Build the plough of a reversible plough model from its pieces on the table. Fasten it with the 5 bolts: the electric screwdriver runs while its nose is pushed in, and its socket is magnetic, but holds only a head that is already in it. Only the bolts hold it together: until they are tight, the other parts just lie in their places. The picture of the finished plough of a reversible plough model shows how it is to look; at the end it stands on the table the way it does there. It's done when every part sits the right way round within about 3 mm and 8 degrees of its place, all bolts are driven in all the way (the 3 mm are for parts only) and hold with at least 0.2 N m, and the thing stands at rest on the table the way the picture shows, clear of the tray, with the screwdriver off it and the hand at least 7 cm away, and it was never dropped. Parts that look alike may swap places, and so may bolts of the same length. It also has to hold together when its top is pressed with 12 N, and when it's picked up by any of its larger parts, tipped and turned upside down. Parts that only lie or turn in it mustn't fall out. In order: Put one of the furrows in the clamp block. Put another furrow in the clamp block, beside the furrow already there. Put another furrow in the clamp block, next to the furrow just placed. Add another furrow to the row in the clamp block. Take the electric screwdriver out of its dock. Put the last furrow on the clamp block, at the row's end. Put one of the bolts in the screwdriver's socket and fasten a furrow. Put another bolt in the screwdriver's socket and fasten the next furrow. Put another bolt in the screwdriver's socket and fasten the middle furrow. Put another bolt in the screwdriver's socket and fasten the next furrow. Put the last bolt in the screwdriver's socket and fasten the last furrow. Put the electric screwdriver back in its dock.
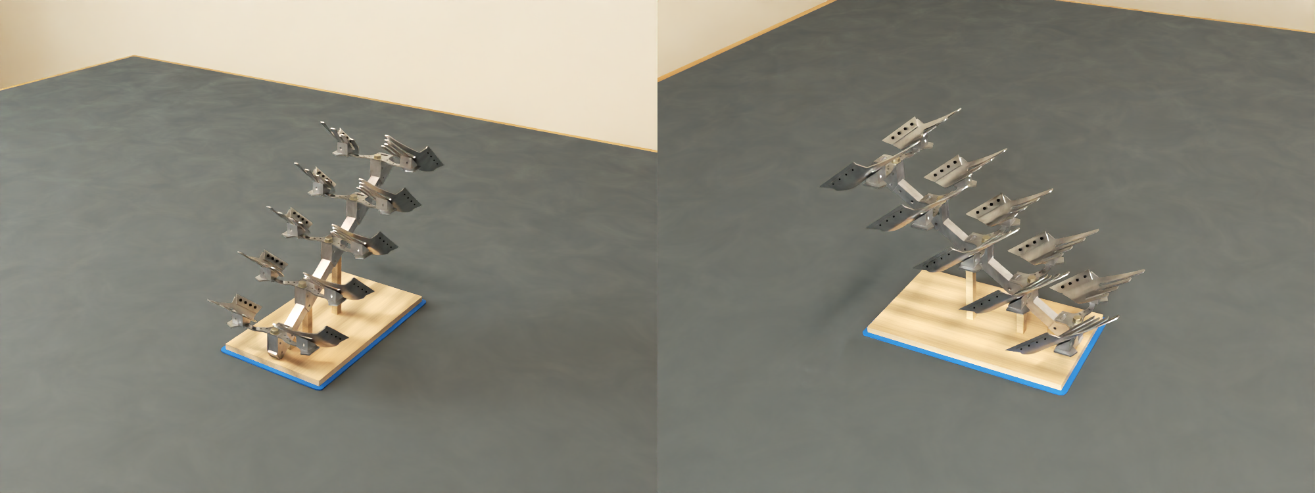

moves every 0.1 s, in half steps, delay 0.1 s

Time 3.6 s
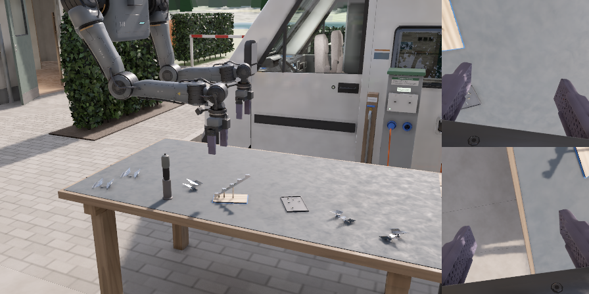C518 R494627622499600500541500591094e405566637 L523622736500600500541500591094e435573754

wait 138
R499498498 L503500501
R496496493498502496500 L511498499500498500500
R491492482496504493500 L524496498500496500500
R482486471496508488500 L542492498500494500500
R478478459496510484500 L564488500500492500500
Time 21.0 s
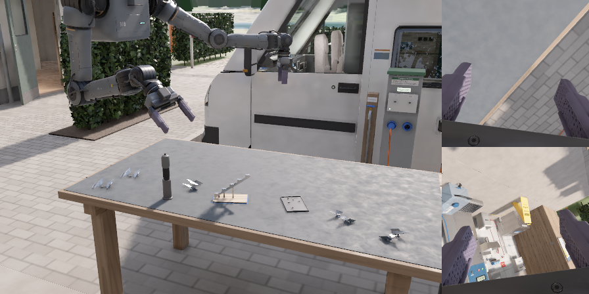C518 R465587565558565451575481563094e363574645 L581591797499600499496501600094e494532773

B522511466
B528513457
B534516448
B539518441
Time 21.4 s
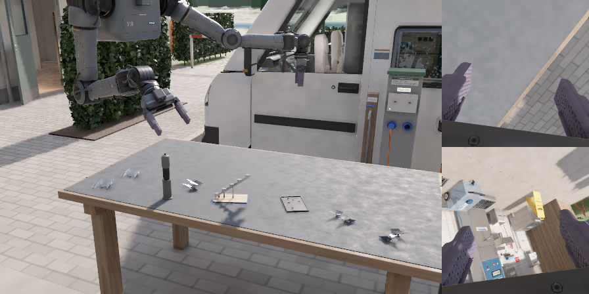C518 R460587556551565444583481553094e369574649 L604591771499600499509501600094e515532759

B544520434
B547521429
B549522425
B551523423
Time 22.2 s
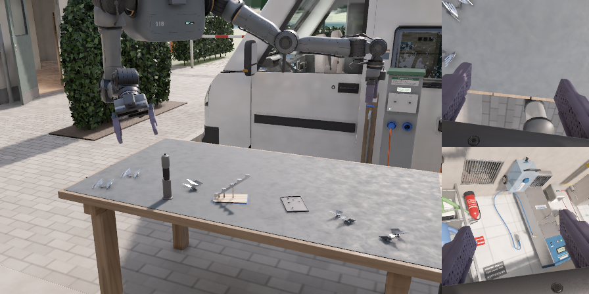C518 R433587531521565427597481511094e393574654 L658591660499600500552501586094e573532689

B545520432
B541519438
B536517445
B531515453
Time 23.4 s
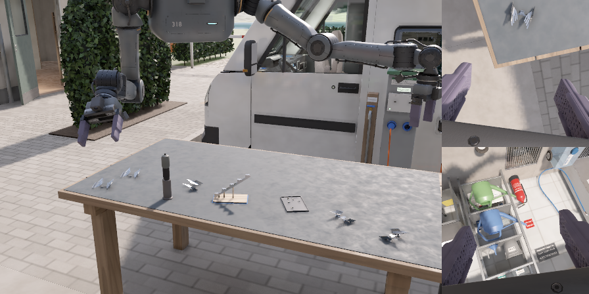C518 R411587522499565424597481482094e408574652 L664591581499600500574501567094e590532633

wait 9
R500502500 L500502500
R500508500 L500508500e500508500
R500516500e500516500 L500514500e500516500
R500522500e500522500 L500522500e500524500
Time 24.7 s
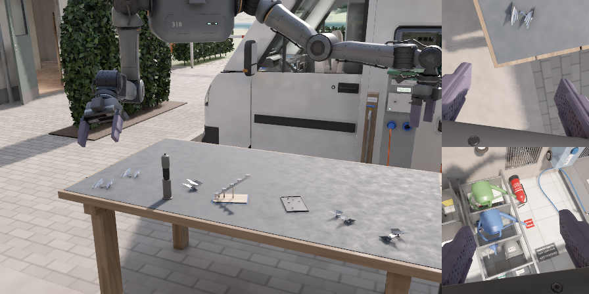C518 R411588522499565424597481482094e408575652 L664593581499600500574501567094e590534633

R500526500e500528500 L500526500e500528500
R500532500e500534500 L500534500e500534500
R500540500e500542500 L500540500e500542500
R500546500e500548500 L500546500e500548500
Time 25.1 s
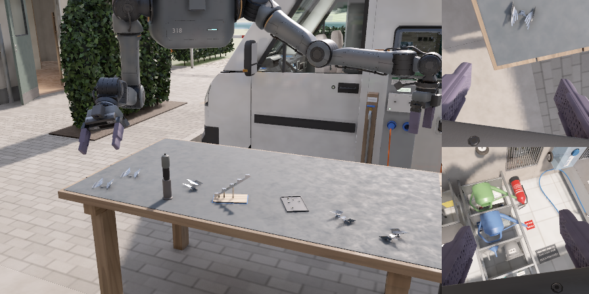C518 R412595522499565424597481482094e408583652 L664599581499600500574501567094e590542633

R500550500e500554500 L500550500e500554500
R500554500e500558500 L500556500e500558500
R500560500e500568500 L500560500e501564497
R501566502e499578498 L500564500e501572497
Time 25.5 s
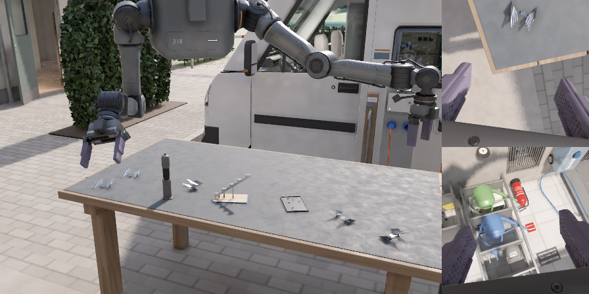C518 R412606522499565424597481482094e409593652 L664611581499600500574501567094e590553634

R501570502e499590498 L502568499e503582496
R498572501e500602496 L502572499e503590494
R498574501e498616492 L504574498e504600491
R501574502e498630492 L504576498e506610490
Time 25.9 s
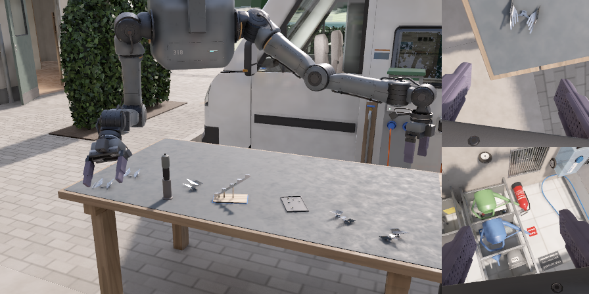C518 R411622522499565424597481482094e409603653 L663627582501600499574500567094e589564635

R501576502e497644490 L505576497e510620488
R499578503e498660488 L507578496e512632489
R499576503e497674486 L508578494e518640491
R500574504e497686486 L511576492e522648490
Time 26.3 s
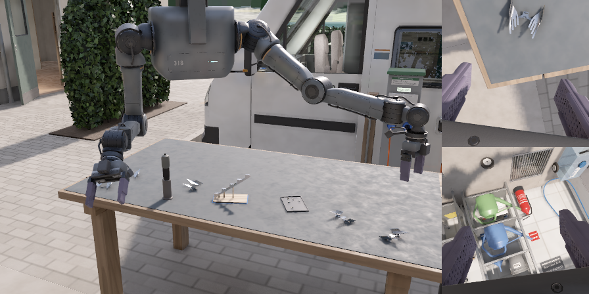C518 R411639522499566425597481482094e409613654 L662644583502600498574500567094e587577635

R501574502e496700484 L512574489e526656489
R501572502e495712482 L514574488e527664488
R499568503e495722482 L517572489e530672488
R501566502e493742483 L520588487e532688487
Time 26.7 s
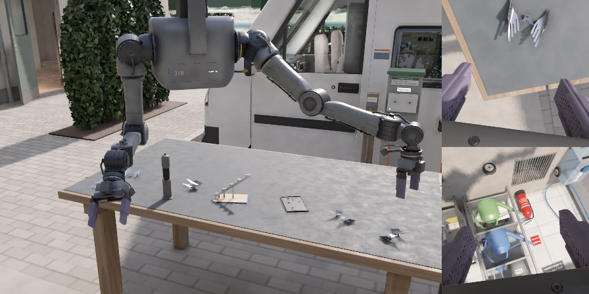C518 R411655522499566425597481482094e409619654 L662655583504600497574500567094e586584635

R502566504e493770483 L517620489e532718487
R498560505e492796486 L515646490e532744487
R500552504e492818489 L517666489e532766487
R500546504e493838490 L517686489e532786487
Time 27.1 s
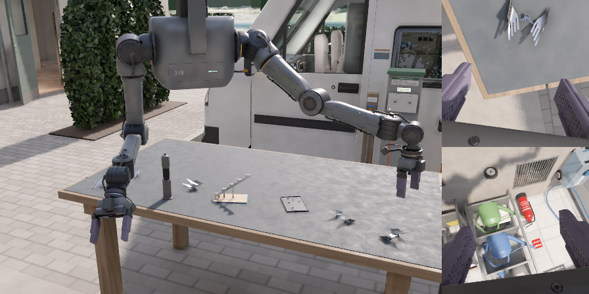C518 R411669522499566424597481482094e409619653 L662655583504600497574500567094e586584635

R500542504e492854493 L517704489e532804487
R499536503e491868496 L517718489e532818487
R501528502e490880498 L517730489e532828487
R501522502e490888503 L517738489e532838487
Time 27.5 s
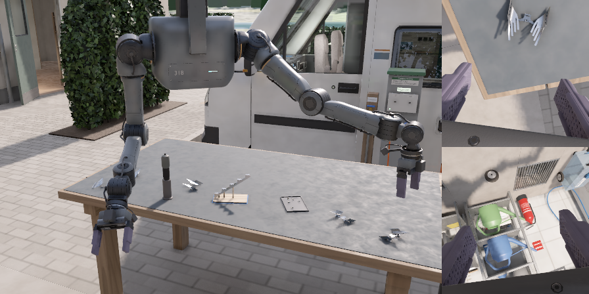C518 R411678522499565424597481482094e410619651 L662655583504600497574499567094e586584635

R499516503e489892506 L517742489e532842487
R499508503e489894508 L517744489e532844487
Re489894508 Le532844487
Re490894510 Le532844487
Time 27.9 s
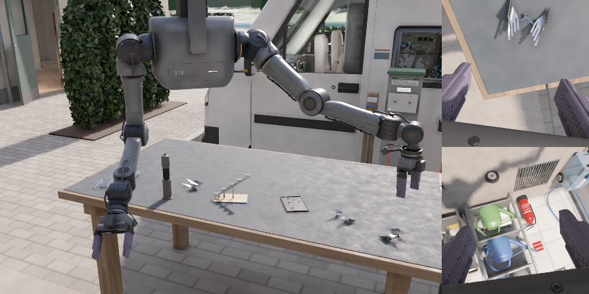C518 R411681522499565424597481482094e410619651 L662655583504600497574500567094e586584635

Re490894510 Le532844487
Re489894508 Le532846487
Re489894508 Le532846487
Re489894508 Le532846487
Re489894508 Le532846487
Re489894508 Le532846487
Re489894508 Le532846487
Re489894508 Le532846487
Re489894508 Le532846487
Re489894508 Le532846487
Re489894508 Le532846487
Re489894508 Le532846487
Re489894508 Le532846487
Re489894508 Le532846487
Re489894508 Le532846487
Re489894508 Le532846487
Re489894508 Le532846487
Re489894508 Le532846487
Re489894508 Le532846487
Re489894508 Le532846487
Re489894508 Le532846487
Re489894508 Le532846487
Re489894508 Le532846487
R500500500e489894508 Le532846487
Re489894508 Le532846487
Re489894508 Le532846487
Re489894508 Le532846487
Re489894508 Le532846487
Re489894508 Le532846487
Re489894508 Le532846487
Re489894508 Le532846487
Re489894508 Le532846487
Re489894508 Le532846487
Re489894508 Le532846487
Re489894508 Le532846487
Re489894508 Le532846487
Re489894508 Le532846487
Re489894508 Le532846487
Re489894508 Le532846487
Re489894508 Le532846487
Re489894508 Le532846487
Re489894508 Le532846487
Re489894508 Le532846487
Re489894508 Le532846487
Re489894508 Le532846487
Re489894508 Le532846487
Re489894508 Le532846487
Re489894508 Le532846487
Re489894508 Le532846487
Re489894508 Le532846487
Re489894508 Le532846487
Re489894508 Le532846487
Re489894508 Le532846487
Re489894508 Le532846487
Re489894508 Le532846487
Re489894508 Le532846487
Re489894508 Le532846487
Re489894508 Le532846487
Re489894508 Le532846487
Re489894508 Le532846487
Re489894508 Le532846487
Re489894508 Le532846487
Re489894508 Le532846487
Re489894508 Le532846487
Re489894508 Le532846487
Re489894508 Le532846487
Re489894508 Le532846487
Re489894508 Le532846487
Re489894508 Le532846487
Re489894508 Le532846487
Re489894508 Le532846487
Re489894508 Le532846487
Re489894508 Le532846487
Re489894508 Le532846487
Re489894508 Le532846487
Re489894508 Le532846487
Re489894508 Le532846487
Re489894508 Le532846487
Re489894508 Le532846487
Re489894508 Le532846487
Re489894508 Le532846487
Re489894508 Le532846487
Re489894508 Le532846487
Re489894508 Le532846487
Re489894508 Le532846487
Re489894508 Le532846487
Re489894508 Le532846487
Re489894508 Le532846487
Re489894508 Le532846487
Re489894508 Le532846487
Re489894508 Le532846487
Re489894508 Le532846487
Re489894508 Le532846487
Re489894508 Le532846487
Re489894508 Le532846487
Re489894508 Le532846487
Re489894508 Le532846487
Re489894508 Le532846487
Re489894508 Le532846487
Re489894508 Le532846487
Re489894508 Le532846487
Re489894508 Le532846487
Re489894508 Le532846487
Re489894508 Le532846487
Re489894508 Le532846487
Re489894508 Le532846487
Re489894508 Le532846487
Re489894508 Le532846487
Re489894508 Le532846487
Re489894508 Le532846487
Re489894508 Le532846487
Re489894508 Le532846487
Re489894508 Le532846487
Re489894508 Le532846487
Re489894508 Le532846487
Re489894508 Le532846487
Re489894508 Le532846487
Re489894508 Le532846487
Re489894508 Le532846487
Re489894508 Le532846487
Re489894508 Le532846487
Re489894508 Le532846487
Re489894508 Le532846487
Re489894508 Le532846487
Re489894508 Le532846487
Re489894508 Le532846487
Re489894508 Le532846487
Re489894508 Le532846487
Re489894508 Le532846487
Re489894508 Le532846487
Re489894508 Le532846487
Re489894508 Le532846487
Re489894508 Le532846487
Re489894508 Le532846487
Re489894508 Le532846487
Re489894508 Le532846487
Re489894508 Le532846487
Re489894508 Le532846487
Re489894508 Le532846487
Re489894508 Le532846487
Re489894508 Le532846487
Re489894508 Le532846487
Re489894508 Le532846487
Re489894508 Le532846487
Re489894508 Le532846487
Re489894508 Le532846487
Re489894508 Le532846487
Re489894508 Le532846487
Re489894508 Le532846487
Re489894508 Le532846487
Re489894508 Le532846487
Re489894508 Le532846487
Re489894508 Le532846487
Re489894508 Le532846487
Re489894508 Le532846487
Re489894508 Le532846487
Re489894508 Le532846487
Re489894508 Le532846487
Re489894508 Le532846487
Re489894508 Le532846487
Re489894508 Le532846487
Re489894508 Le532846487
Re489894508 Le532846487
Re489894508 Le532846487
Re489894508 Le532846487
Re489894508 Le532846487
Re489894508 Le532846487
Re489894508 Le532846487
Re489894508 Le532846487
Re489894508 Le532846487
Re489894508 Le532846487
Re489894508 Le532846487
Re489894508 Le532846487
Re489894508 Le532846487
Re489894508 Le532846487
Re489894508 Le532846487
Re489894508 Le532846487
Re489894508 Le532846487
Re489894508 Le531844486
Re489894508 Le531842481
Re489894508 Le530838475
Re489894508 Le529830469
Re489894508 Le529822462
Re489894508 Le530812454
Re489894508 Le532798445
Re489894508 Le534782436
Re489894508 L516742492e535770429
Re489894508 L505718513e527798440
Re489894508 L489688538e526832468
Re489894508 L475658563e538856507
Re489894508 L465638580e549868537
Re489894508 L462636582e549870542
Re489894508 Le550870543
Re489894508 Le550870543
Re489894508 Le550870543
L500500500500500500500
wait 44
L497502506
L494504514501500502500
L490508528502502504500
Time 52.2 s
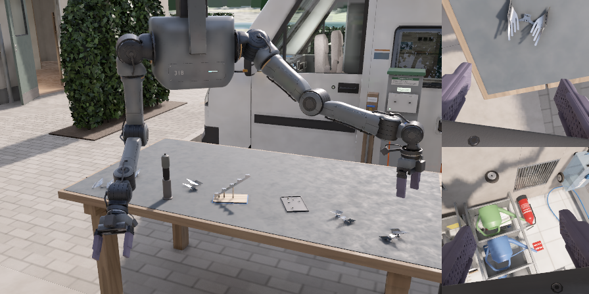C518 R412681522499565424597481482094e410619651 L662655583504600497574499567094e586584635

L486510537503502505500
L482512543505502504500
L484512542505502504500
L488508533
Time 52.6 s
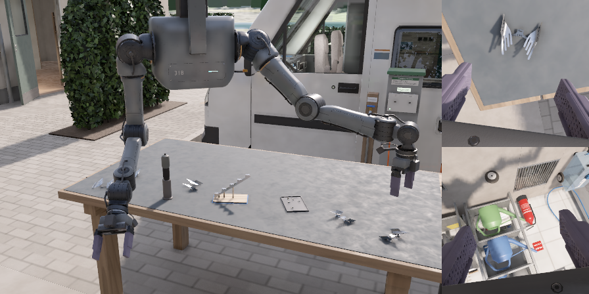C518 R411681522499565424597481482094e410619651 L658657592500600499575500566094e582593642

L492504520501500502500
L496502509
hold
hold
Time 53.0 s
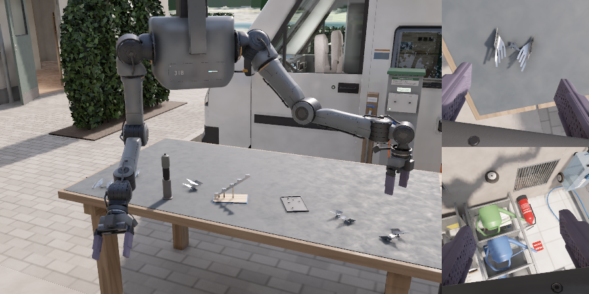C518 R411681522499565424597481482094e410619651 L657658596499600500575501566094e581595643

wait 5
L500502500
R500498500e499508503 L500508500e502506499
Re500516504 L500514500e500514500
Re500520504 L500518500e500520500
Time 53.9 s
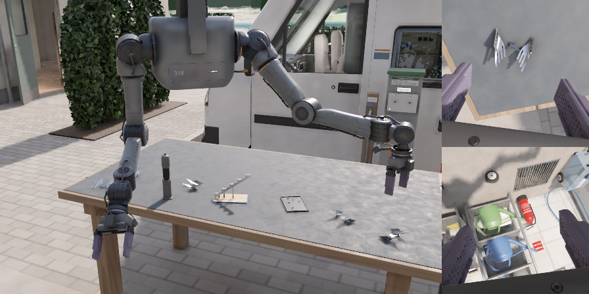C518 R412681522499565424597481482094e410620651 L657660596499600500575501566094e581596643

Re498524505 L500522500e500524500
Re499528507 L500528500e500528500
Re499532507 L498532501e500532500
Re499536507 L500534500e500536500
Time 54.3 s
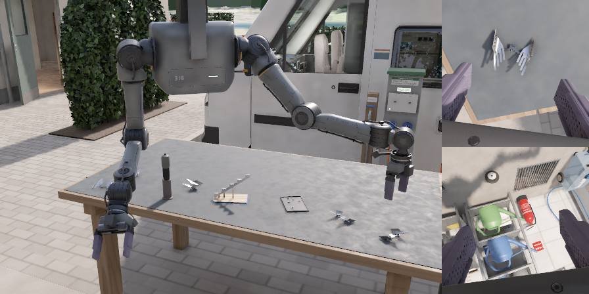C518 R411681522499565424597481482094e410626653 L657665596499600500575501566094e581602643

Re499538507 L500538500e500538500
Re498540505 L500540500e500540500
Re500542504 L500542500e500542500
Re499544503 L500542500e500544500
